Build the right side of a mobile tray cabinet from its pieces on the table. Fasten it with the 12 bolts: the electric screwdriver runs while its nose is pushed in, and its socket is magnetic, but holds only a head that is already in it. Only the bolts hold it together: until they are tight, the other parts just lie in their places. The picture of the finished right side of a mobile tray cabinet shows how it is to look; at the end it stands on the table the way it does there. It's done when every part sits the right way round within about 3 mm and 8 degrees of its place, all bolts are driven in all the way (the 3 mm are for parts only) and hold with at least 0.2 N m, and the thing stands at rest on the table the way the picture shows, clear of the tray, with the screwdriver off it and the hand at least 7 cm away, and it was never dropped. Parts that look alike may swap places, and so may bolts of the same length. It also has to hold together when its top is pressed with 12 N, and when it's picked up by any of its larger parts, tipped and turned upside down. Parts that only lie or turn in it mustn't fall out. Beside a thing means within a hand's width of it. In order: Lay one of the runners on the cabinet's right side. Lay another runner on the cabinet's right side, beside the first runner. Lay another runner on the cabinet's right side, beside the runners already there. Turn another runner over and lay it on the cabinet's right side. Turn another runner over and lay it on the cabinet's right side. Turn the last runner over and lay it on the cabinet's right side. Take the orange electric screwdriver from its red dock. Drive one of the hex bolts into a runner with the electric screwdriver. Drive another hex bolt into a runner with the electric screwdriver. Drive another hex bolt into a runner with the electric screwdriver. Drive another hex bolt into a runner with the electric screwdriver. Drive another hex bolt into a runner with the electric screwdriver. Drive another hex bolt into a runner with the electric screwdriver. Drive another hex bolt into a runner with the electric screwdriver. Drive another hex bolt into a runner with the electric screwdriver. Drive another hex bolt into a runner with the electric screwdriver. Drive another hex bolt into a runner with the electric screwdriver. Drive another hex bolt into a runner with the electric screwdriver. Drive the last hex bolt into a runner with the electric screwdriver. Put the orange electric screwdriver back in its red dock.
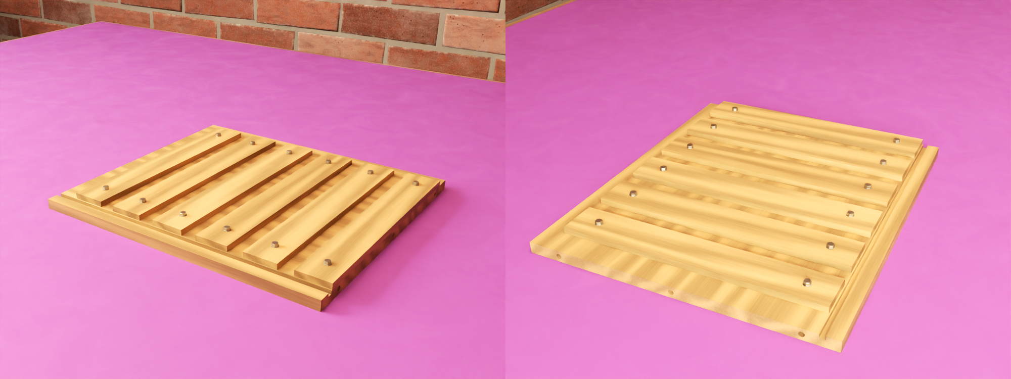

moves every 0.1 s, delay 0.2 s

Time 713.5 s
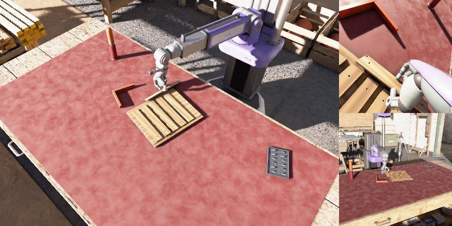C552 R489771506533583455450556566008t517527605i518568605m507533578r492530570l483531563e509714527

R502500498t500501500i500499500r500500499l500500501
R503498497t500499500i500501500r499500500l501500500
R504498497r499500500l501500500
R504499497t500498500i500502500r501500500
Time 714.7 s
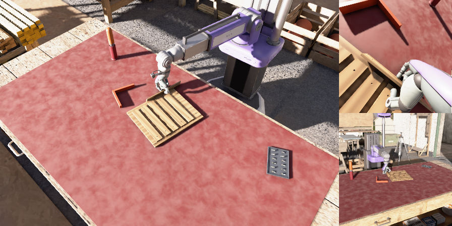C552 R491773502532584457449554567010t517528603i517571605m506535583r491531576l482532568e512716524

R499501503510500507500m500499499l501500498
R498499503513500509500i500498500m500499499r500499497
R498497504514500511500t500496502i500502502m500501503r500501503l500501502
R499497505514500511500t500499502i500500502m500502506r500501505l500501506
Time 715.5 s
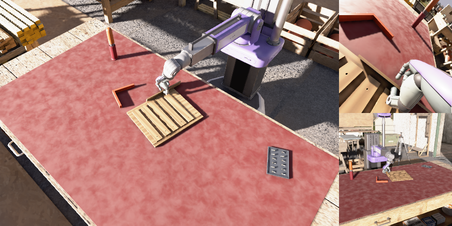C552 R489773506513598483441522578006t518530604i518567605m506536586r492531578l482532570e520718514

Rt502516492i503485491m500498496r500499496l502499496
Rt501512495i501490495m500498496r500499496l501499496
Rt501512495m500499496r500499496l501500496
Rt501512494i500489495m500499496r500499496l501500496
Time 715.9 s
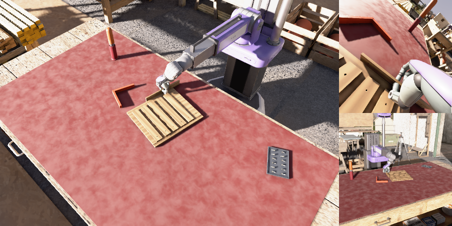C552 R489773506509599487440515579000t518540601i520556600m507534582r492530574l483531565e522719511

Ri496490494m500499496r500499496l501500496
Rt501509494i497491495m500499496r500499496l501500497
Rt501506496i499494497m500499496r500499496l500500497
Rt501503498i499496498m500500496r500500496
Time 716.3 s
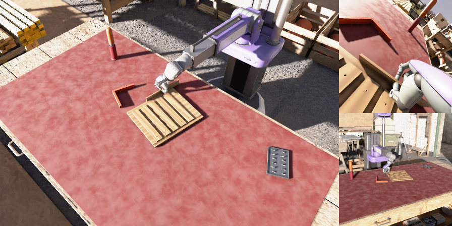C552 R489772506509599487441515579000t518541602i522556602m507532576r492529569l484531559e521718511

Rt500502499i499498499r500500496l500500498
Rt501501500i499499500m500500497
R499499503497500497500i499500500m500501498r500500497
R497497505492500494500r500501498l500500501
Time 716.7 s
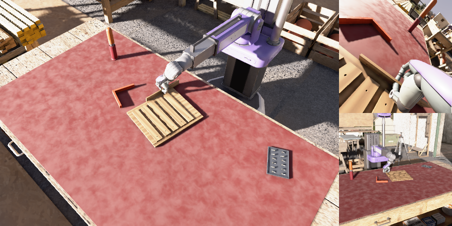C552 R489772506509599487440515579000t518540602i520556602m507532572r492528565l483531557e521718511

R493496510487500491500t500504499i500497499
R489497513485500489500m500500501
R486499517484500488500
R485500519483500488500
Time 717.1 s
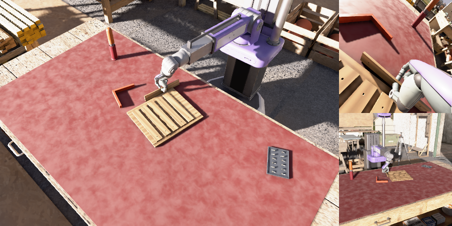C552 R487771508519595474443533575000t518540603i519557603m507533570r492529564l483531557e515716520

R485501520483500488500
R486501520483500488500t500503499l501500502
R488502517486500490500m500500501r499500500
R492503513489500492500t500502499
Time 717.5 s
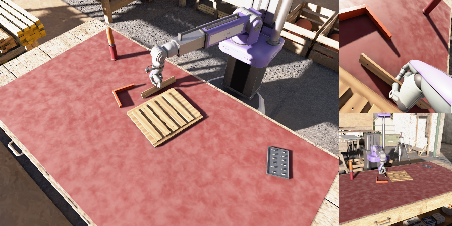C552 R481772515534582454451558565000t518540603i519557603m507533571r492529564l483531557e502715536

R495502508493500495500t500501499i500499499l500500501
R499501504t500500499i500500499m500500499r500500499l500500499
R500500501500500500500t500499500i500501500
R500499500503500502500
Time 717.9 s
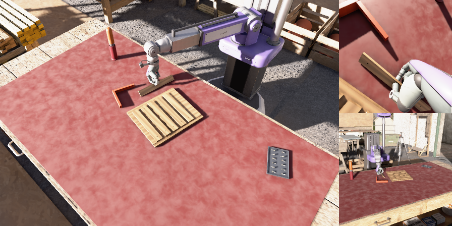C552 R479772518541573446456568559000t518540603i519558603m507532572r492529565l483531557e497717543

R499499502504500503500t500499500i500501500
R497500504504500503500t500498501i499502500
R495500507503500502500t500494500i499506501m500500503r500500502l500500502
R494499508t500493502m500502506r500499505l500501505
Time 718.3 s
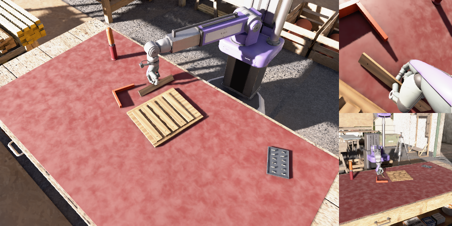C552 R479773519538577449454564561000t518538603i519559603m507532571r492529564l483531556e497717542

R495499509t500494501i499504501m500502507r499501509l501499507
R496498508t500497500m500500508l500501507
R498498506501500501500i500501501m500500507r500501505l500500504
R499497504t500499500m499502507r500501503l500500502
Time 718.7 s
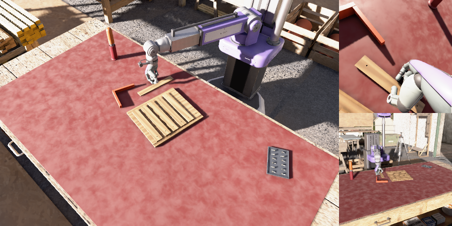C552 R476773522538578450453563562003t518531604i518565604m507534579r491529573l483530563e496716544

R500494502504500503500t499495501i499504501r500501503l500501502
R500490501507500506500t500498500i500501500m500501503r500501503l500502506
R502486498511500509500t500497500i500503500m500501502r500501502
R504485496513500510500t499495501i499505500l500501502
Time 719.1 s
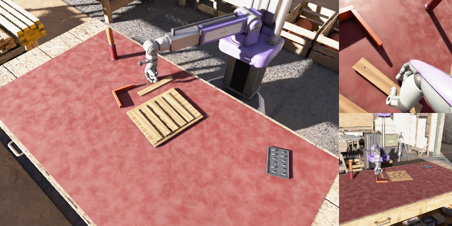C552 R476771523535582454451558565009t518528604i518568605m506535585r492531577l482532567e497714542

R504485495515500511500t499492502i499508500l500500501
R504486494516500511500t499492502i499508500
R505487493516500512500
R505488494516500512500
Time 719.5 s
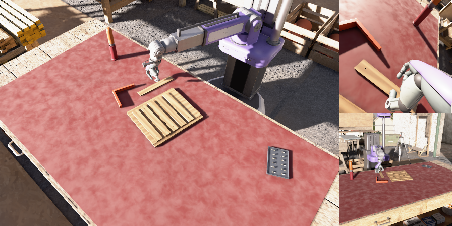C552 R477766522522593471444537574020t517520606i517575605m506536587r492531578l482532570e505710532

R505490495516500512500
R505492495515500511500
R504495496511500508500
hold
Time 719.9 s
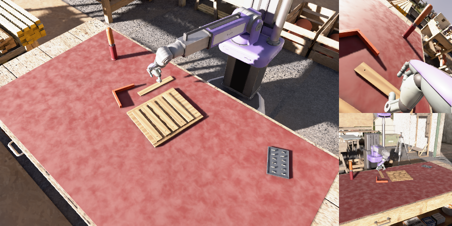C552 R478762520508599489440514579024t517518606i517578605m506536587r492531578l482532570e512710524

hold
hold
hold
hold
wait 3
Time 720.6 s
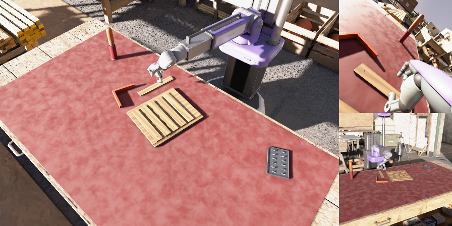C552 R478761520503600496440505580024t517518606i517578605m506536587r492531578l482532570e515711519

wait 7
R500501501
R500505501
R500511500
R500519499501501501500
R500524498
R501524498501501501500
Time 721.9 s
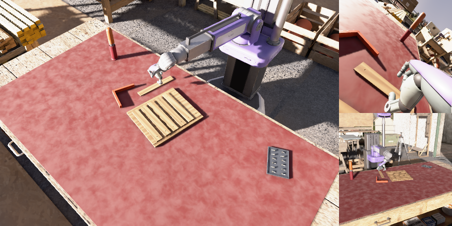C552 R478766519502600496440505580024t517518606i517578605m506536587r492531578l482532570e515715518

R501519499
R501512500
R501507501
R500504501
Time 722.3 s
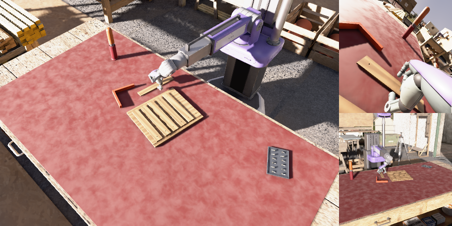C552 R478774519502600497441503580024t517518606i517578605m506536587r492531578l482532570e516722517

R500502501
hold
hold
hold
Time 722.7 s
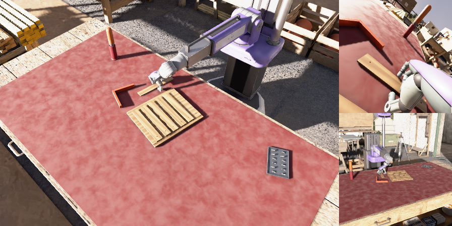C552 R478775519501600497441503580024t517518606i517578605m506536587r492531578l482532570e516723517

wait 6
R500500501
hold
R500500501
R500500501
hold
R501500501
hold
R500500500
hold
hold
hold
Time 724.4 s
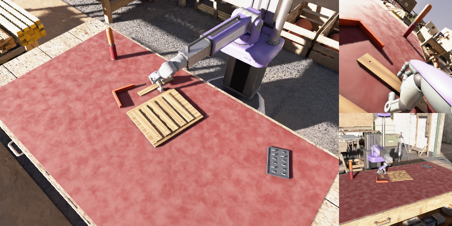C552 R478776519501600497441503580024t517518606i517578605m506536587r492531578l482532570e516724517

hold
hold
Ri499501500
hold
R501500501
hold
hold
R500500501
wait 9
R500501500t500503498i500497500
R500502500t500502500i500498500
Rt500507498i501493498m500499498r500499497l501500498
R500502500t501513497i502486496m500498496r500499496l501499496
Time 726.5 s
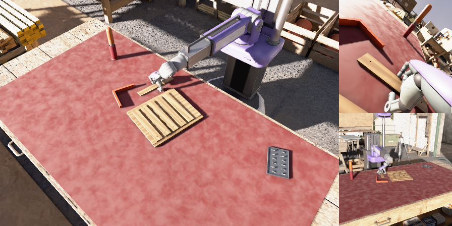C552 R478776519501600497441503580022t517520605i516578605m506536587r492531578l482532570e516724517

Rt501518494i503481493m500498496r500499496
Rt501513495i502486495m500498496r500499496l501499496
Rt501510496i501492499m501498496r500499496l502500496
Rt501506497i501496500m501499496r500499496l501500496
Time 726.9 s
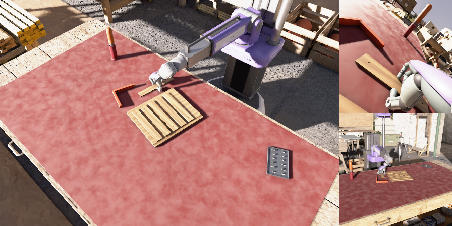C552 R478776519501600497441503580010t517526604i518569602m506534583r492530575l483531567e516724517

Rt501511495i501491498m500499496r500499496l501500496
Rm500499496r500499496l500499496
Rt501513494i501489497m500499496r500499496l500500497
R500500501t501512495m500499496r500499496l500500498
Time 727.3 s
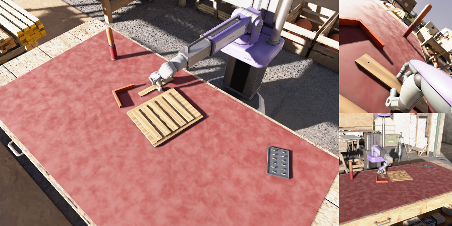C552 R478776519501600497441503580009t517526604i518569603m507532578r492529571l484531561e516724517

R500499501i501490498m500500497r500500496l500501498
R500499501t501511495m500500497
R500499501t501510495i501492497m500501498r500500497
R500498501t501509496i501492497m500501498r500501497
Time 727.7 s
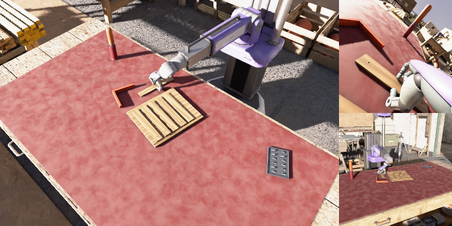C552 R478776519501600497441503580008t517526605i518568604m507531573r492528566l483531557e516724517

Ri501493498m500501498
R501498500t501507497
R501498500i501493497
Ri501494497
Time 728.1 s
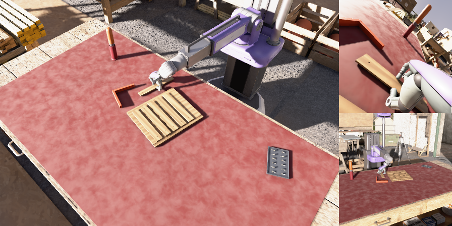C552 R478775519501600497441503580009t517527604i517569605m507532570r492529564l483532556e516723517

Rt500505498
hold
hold
hold
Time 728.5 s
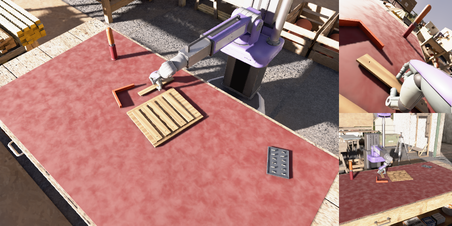C552 R478775519501600497441503580009t518527604i517569605m507533570r492529564l483532556e516723517

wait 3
R500498501
Rt500505499
R500495501
R500492501
R501483500t500506498i501493497
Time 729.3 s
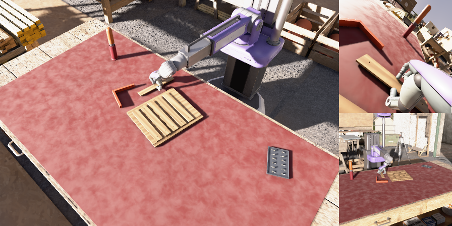C552 R478775519501600497441503580009t518527604i517569605m507533570r492529564l483532556e516723517

R503474500500499499500
R507471496499494498500
R510474491497487496500
R513480488497482494500
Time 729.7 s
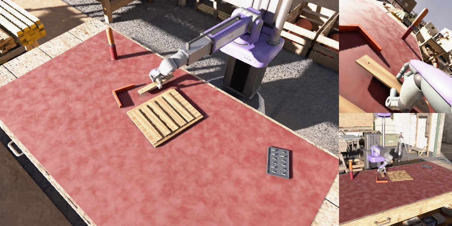C552 R479767519502600497440504580009t518526604i517569604m507533570r492529564l483532556e517715517

R515486487497481494500
R516490487496481495500
R516492487496481496500
R516493488496481496500
